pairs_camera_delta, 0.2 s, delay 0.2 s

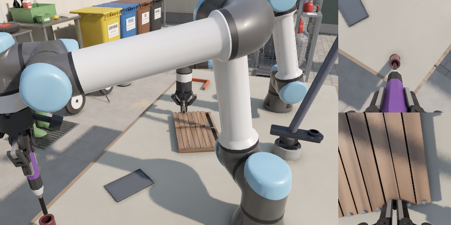R 73 -22 1412, 2 89 46, -99 -4 12, 6. L -332 118 675, 2 88 47, 20 46 -87, 27. Camera 1454, -2 -88 -47

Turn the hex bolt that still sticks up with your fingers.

R: position x=+1 y=+8 z=+6 rotation rx=+0.3 ry=+0.2 rz=-0.2 grip=-6 | L: position x=+0 y=+28 z=+13 rotation rx=+0.2 ry=-0.2 rz=+0.4 grip=-10
